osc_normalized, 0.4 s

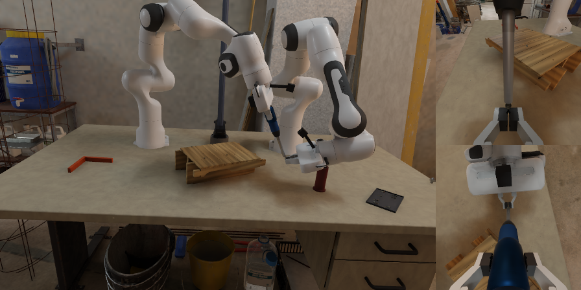R 506 160 295, 7 40 -91, 97 -25 -4, 37. L 520 244 131, -17 -94 -31, -98 18 0, 2. Camera 1473 -35 515, -94 2 -33, 0 100 5

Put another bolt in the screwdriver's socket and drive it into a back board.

[0.003, 0.022, -0.016, 0.000, 0.000, 0.000, 0.33, 0.000, 0.000, 0.000, 0.000, 0.000, 0.000, 0.99]
